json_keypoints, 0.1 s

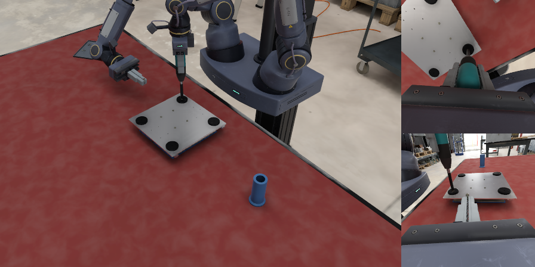R 481 -120 93, -20 97 -16, 98 21 0, 2. L 396 5 185, 0 0 -100, -58 -81 0, 35. Base. Camera 1029 912 872, -46 -58 -67, -79 62 0
{"right": {"points": [505.9, -235.7, 113.2, 470.8, -122.1, 93.5, 492.0, -117.6, 93.5]}, "left": {"points": [396.5, 4.3, 305.1, 380.1, -17.7, 185.1, 412.0, 26.8, 185.1]}, "base": [0.0, 0.0, 0.000]}

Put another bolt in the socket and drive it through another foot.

{"right": {"points": [505.5, -235.5, 113.6, 471.1, -121.8, 93.9, 490.9, -117.7, 93.9]}, "left": {"points": [405.4, -6.4, 331.6, 399.1, -14.7, 211.6, 411.3, 2.4, 211.6]}, "base": [0.0, -0.1, 0.000]}
